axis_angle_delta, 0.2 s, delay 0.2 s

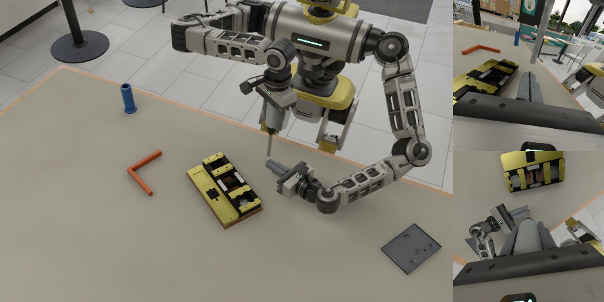R 379 -2 1042, 0 0 -100, -50 -87 0, 38. L 383 9 867, -34 -93 -12, -94 34 0, 2. Base. Camera 1163 249 1799, -61 -30 -74, -45 89 0

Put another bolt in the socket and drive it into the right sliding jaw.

right position: 0.0 0.0 -1.4; gripper: 2.8
left position: 0.0 0.0 0.0; gripper: 0.0
base: 0.0 0.0 0.0
